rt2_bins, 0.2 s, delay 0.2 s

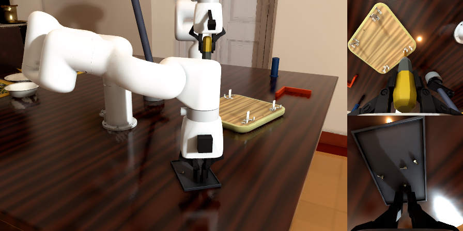R 478 -538 28, 0 0 -100, 84 54 0, 8. L 289 -86 269, 1 -1 -100, -85 -53 -1, 31. Camera 766 -1201 454, -45 82 -35, 88 48 0

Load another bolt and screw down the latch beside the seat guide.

0 128 128 128 128 128 128 247 128 128 128 128 128 128 255
